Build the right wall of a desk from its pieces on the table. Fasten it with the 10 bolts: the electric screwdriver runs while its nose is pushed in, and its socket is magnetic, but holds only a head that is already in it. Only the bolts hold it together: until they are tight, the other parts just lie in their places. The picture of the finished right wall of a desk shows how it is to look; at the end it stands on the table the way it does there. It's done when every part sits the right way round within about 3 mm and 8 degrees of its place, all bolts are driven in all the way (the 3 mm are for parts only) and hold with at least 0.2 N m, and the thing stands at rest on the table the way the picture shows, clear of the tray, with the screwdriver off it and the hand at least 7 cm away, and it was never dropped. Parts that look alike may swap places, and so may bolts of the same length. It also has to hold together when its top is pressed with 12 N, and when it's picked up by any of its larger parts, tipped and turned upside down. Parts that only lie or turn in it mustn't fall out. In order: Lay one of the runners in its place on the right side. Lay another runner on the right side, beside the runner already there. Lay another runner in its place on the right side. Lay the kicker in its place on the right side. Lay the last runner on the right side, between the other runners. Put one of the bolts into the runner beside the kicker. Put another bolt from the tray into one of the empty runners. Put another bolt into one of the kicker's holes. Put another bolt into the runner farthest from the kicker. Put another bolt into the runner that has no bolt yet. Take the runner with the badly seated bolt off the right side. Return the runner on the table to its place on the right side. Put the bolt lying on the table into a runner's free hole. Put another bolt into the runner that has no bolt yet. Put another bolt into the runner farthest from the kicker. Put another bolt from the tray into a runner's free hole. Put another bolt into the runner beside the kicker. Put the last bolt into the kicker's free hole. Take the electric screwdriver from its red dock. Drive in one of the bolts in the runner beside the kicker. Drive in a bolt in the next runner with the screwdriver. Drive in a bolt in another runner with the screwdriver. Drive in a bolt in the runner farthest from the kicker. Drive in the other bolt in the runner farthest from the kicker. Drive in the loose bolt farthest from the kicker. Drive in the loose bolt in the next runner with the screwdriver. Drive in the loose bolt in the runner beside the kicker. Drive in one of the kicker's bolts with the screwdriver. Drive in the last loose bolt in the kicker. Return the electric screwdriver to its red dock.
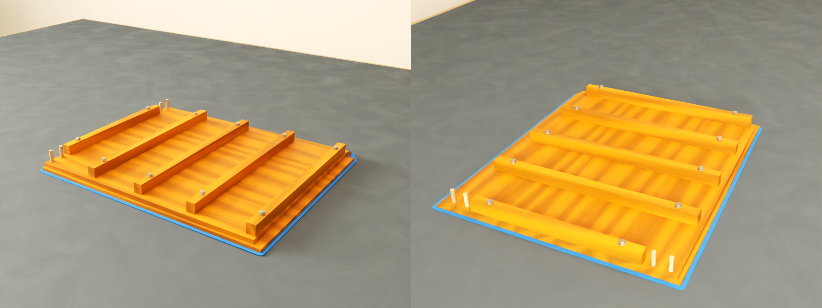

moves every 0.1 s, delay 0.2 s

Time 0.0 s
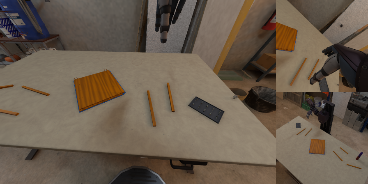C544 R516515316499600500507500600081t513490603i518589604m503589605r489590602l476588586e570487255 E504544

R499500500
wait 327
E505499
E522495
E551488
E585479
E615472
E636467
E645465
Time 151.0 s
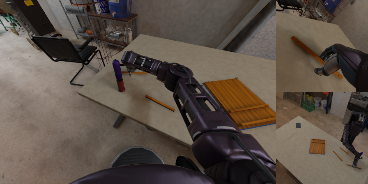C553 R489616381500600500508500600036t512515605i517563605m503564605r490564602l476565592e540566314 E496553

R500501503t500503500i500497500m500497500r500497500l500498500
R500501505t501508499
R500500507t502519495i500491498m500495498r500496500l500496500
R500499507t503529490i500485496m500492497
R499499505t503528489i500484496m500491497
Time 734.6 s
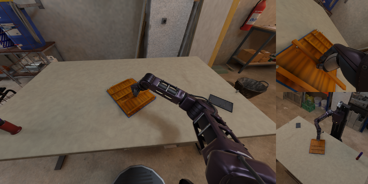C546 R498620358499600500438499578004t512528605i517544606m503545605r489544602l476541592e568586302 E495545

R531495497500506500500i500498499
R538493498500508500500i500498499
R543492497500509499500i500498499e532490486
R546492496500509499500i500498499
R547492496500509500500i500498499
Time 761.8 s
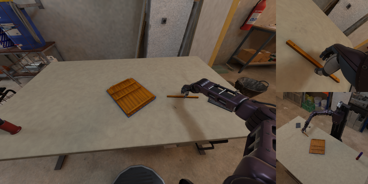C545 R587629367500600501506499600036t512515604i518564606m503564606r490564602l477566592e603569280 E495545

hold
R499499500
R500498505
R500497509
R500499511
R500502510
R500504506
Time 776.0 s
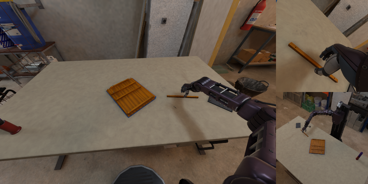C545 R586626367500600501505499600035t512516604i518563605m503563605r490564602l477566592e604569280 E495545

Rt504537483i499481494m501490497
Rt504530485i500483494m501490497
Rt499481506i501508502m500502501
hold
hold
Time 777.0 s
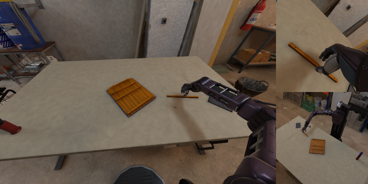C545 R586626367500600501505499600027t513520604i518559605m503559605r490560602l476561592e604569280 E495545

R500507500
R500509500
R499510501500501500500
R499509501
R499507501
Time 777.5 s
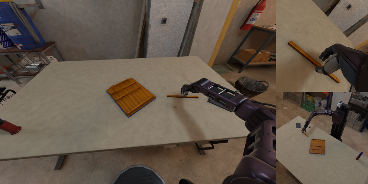C545 R586630367500600500506500600027t513520605i518559605m503559605r490560602l476561592e602571281 E495545

R499505500
R499503500
hold
hold
Rt500506500i500497501m500496501r500496500l500495500
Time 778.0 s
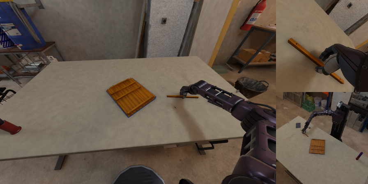C545 R586634368500600500506500600027t513520605i518559605m503559605r490560602l476561592e602572281 E495545

hold
R499500499t500506500i500496500m500495500r500496500l500495500
Rt500505500i500493500m500494500r500496500l501494500
Rt500504500m500494500r500496500l501494500
Rt500504500i500494500m500495500r500496500l500494500
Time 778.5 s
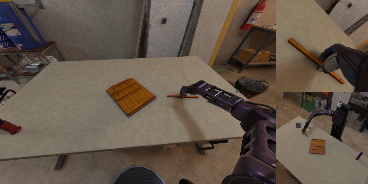C545 R586634368500600500506500600015t513526605i518555606m503554605r490555602l477555592e602572281 E495545

Rt500505500i500493500m500494500r500496500l500494500
Rt499500500i500493500m500496500r500496500l500495500
R499498499t500502499i499498499m500499499r500492500l500495500
R499496499t500506498i499498498m500499498r500493500
R499493498e502494499
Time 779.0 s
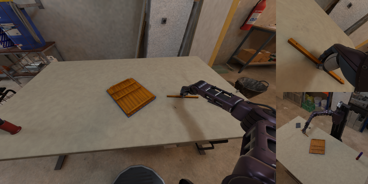C545 R586634368500600500506500600009t513527605i518547606m503548606r490548602l477546592e602572281 E495545

R500486498r500499500
R500481499t500505499i500497499
R500478500
R499479500
R499483500m500499500
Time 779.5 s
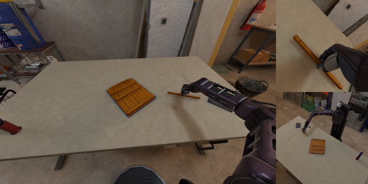C545 R586626368500600501506499600008t513528605i518549605m503548605r489546603l477544592e603569281 E495545

R499489499
R500494499
hold
hold
R499499499
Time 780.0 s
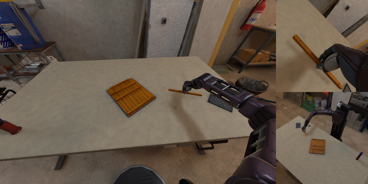C545 R586621368500600500506500600008t513528605i518549605m503548605r489546603l477544592e604567280 E495545

Rt499505499
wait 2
Rt499505498
Rr500498499
Ri500497499
hold
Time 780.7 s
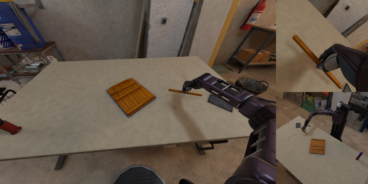C545 R586621368500600500506500600008t513528605i518549605m503548605r489546603l477544592e604567280 E495545

R494498499500499500500
R488497499500497500500
R478496499500494500500
R469496498500491500500
R460496498500489500500
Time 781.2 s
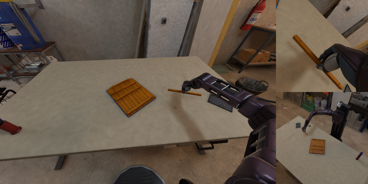C545 R583621368500600500503500600008t513528605i518549605m503548605r489545602l477544592e603567281 E495545

R454496497500487500500
R452496496500487500500e491499512
R451496496500486500500
R450497496500486500500
R450499496500486501500
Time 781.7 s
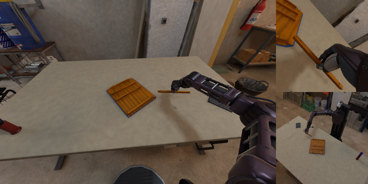C545 R560619367500600500481500598008t513528605i518549605m503548605r489545602l477544592e599567287 E495545

R450501495500486501500
R449502494500486500500
R449503494500487500500
R450503495500487500500e477503517
R451504495500486500500
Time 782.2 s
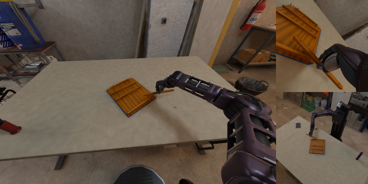C545 R533619365500600500456500590008t513528605i518549605m503548605r489545602l477544592e589571296 E495545

R452504496500486500500
R452507496500487501500
R454510496500488501500
R461511496500490500500
R471510497501492500500e479503508
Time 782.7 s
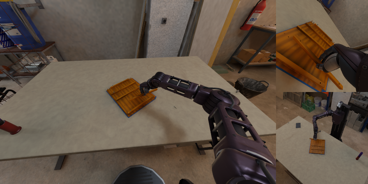C546 R505623363499600499434500575008t513528605i518549605m503548605r489545602l477544592e573574304 E495545

R481508498501495500500
R491505499500498500500
R496503499500499500500m500499499
R499501500
hold
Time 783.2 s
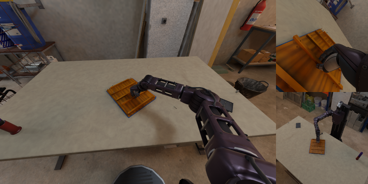C546 R496628362500600500428500569008t513528605i518549605m503548605r489545602l477544592e567576307 E495545

Rm500499500
hold
hold
hold
hold
hold
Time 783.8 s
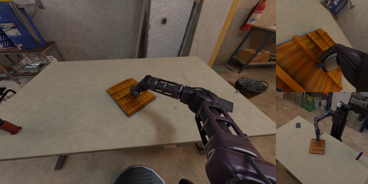C546 R496628362500600500428500569008t513528605i518549605m503548605r489545602l477544592e566576307 E495545

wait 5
Rt500505499
R499502498502500499500
R499505497503499497500
R500505498502499497500
R500504499502499498500
R499503499
R499502499500500499500
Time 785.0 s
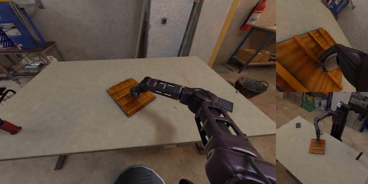C546 R496630362503600503427500568008t513528605i518549605m503548605r489545602l477544592e566576307 E495545

hold
hold
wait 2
Re500513496
hold
hold
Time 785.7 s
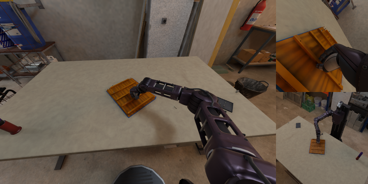C546 R496631362504600503427501568008t513528605i518549605m503548605r489545602l477544592e566579306 E495545

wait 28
R499500499
R499501499
R499502499
R500502499
hold
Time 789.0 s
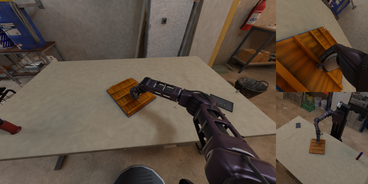C546 R496631362504600503427501568008t513528605i518549605m503548605r489545602l477544592e566580306 E495545

hold
R499500499
Ri500498500
Re498508498
Rt500503499
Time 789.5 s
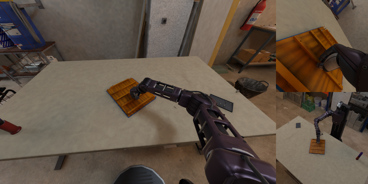C545 R496631362504600503427500568005t513531604i518548605m503547605r489544602l477544592e566580306 E495545

hold
hold
hold
hold
hold
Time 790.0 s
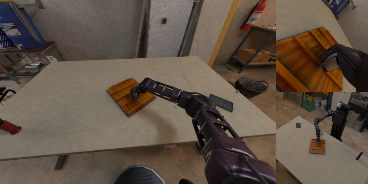C545 R496631362504600503427500568004t513531604i518547605m503547605r489544602l477544592e565582305 E495545

hold
hold
hold
hold
hold
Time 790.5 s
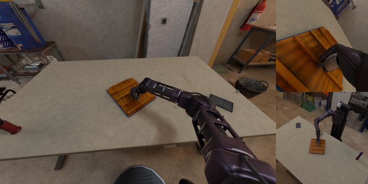C546 R496631362504600503427501568003t513531604i518547605m503547605r489544602l477544592e565582305 E495545

hold
hold
hold
hold
Rt500501500i500500499r500502500l500502500
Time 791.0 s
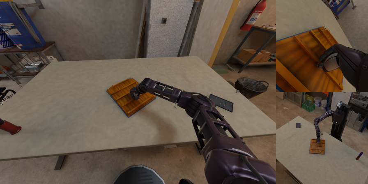C546 R496631362504600503427501568003t513531604i518547605m503547605r489544602l477544592e565582305 E495545

Rt500499500i500502500m500502500r500505500l500507500
R499500500t500495500i500506500m500505500r500508500l500511500
R499499500i500504500m500503500r500504500l500505500
R499495499t499491500i500508500m500509500r500509500l500509500
R499490499t499497500i500503500m500503500r500504500l500503500
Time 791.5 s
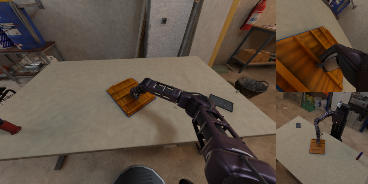C546 R496632362504600503427501568009t513529604i518551605m503550605r489550602l476552592e565582305 E495545

R499485499t500494500i500506500m500507500r500507500l500508500
R499481499t500498500i500502500m500503500r500503500l501503500
R499482499t500496500i500504500m500504500r500504500l501504500
R499486499i500502500
R499492498
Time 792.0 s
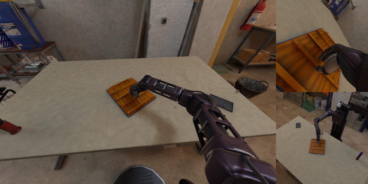C546 R496625362504600503427500568024t513522604i518557605m503558605r489558602l477560592e566579306 E495545

R499496499
hold
hold
hold
hold
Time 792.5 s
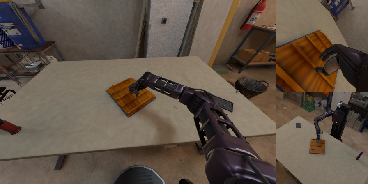C546 R496622362504600503427501568027t512520604i518559605m503559605r489560602l477561592e566578306 E495545

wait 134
Rt500497501i499504501m500497499r500499500
Rt500489502i498513502m501487491r500492497l500497499
Rt500479501i497523500m501478474r501478482l503482492
Rt500475499i496524498m502481465r502475464l505473477
Rt501480498i497517497m501491469r503484460l504477466
Rm501500483r502495474l503489469
Rt500495499m500500493l501498480
